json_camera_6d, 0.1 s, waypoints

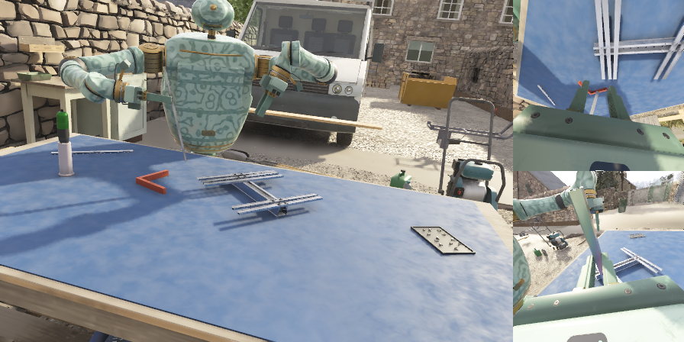R -275 -222 1168, 97 13 21, 18 22 -96, 14. L 12 -197 1251, -48 86 20, 21 33 -92, 34. Base. Camera 457, 9 -95 -31
{"right": {"position": [-0.275, -0.222, 1.168], "rotation": [0.169, -0.966, -0.195, 0.179, 0.225, -0.958], "gripper": 0.014}, "left": {"position": [0.012, -0.197, 1.251], "rotation": [0.853, 0.396, 0.342, 0.213, 0.334, -0.918], "gripper": 0.034}, "base": [0.000, 0.000, 0.000]}

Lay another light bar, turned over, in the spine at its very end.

{"right": {"position": [-0.198, -0.215, 1.187], "rotation": [-0.119, -0.939, -0.322, 0.187, 0.297, -0.936], "gripper": 0.000}, "left": {"position": [0.006, -0.196, 1.245], "rotation": [0.839, 0.411, 0.357, 0.224, 0.338, -0.914], "gripper": 0.034}, "base": [0.000, 0.000, 0.000]}
